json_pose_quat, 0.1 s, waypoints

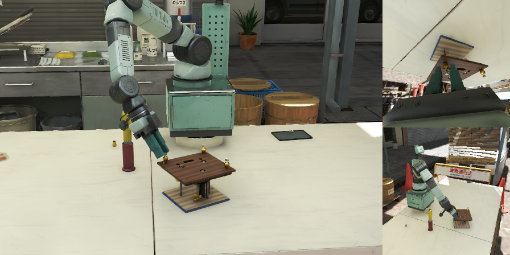R 456 -168 141, 27 49 -83, -87 49 1, 22. Camera 1838 -210 707, -94 9 -33, 9 100 1
{"arm": {"position": [0.456, -0.168, 0.141], "rotation": [0.251, -0.479, 0.827, 0.152], "gripper": 0.022}}

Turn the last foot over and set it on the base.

{"arm": {"position": [0.460, -0.178, 0.161], "rotation": [0.242, -0.429, 0.854, 0.167]}}
